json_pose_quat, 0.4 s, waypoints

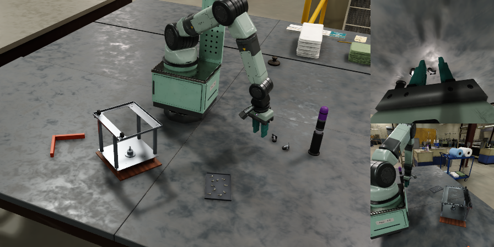R 114 390 73, -19 7 -98, -43 -90 2, 32. Camera 1627 649 1026, -79 -31 -53, -39 92 4
{"arm": {"position": [0.114, 0.390, 0.073], "rotation": [0.012, -0.970, 0.223, 0.098], "gripper": 0.032}}

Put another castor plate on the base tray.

{"arm": {"position": [0.053, 0.445, 0.041], "rotation": [0.008, -0.988, 0.119, 0.102]}}
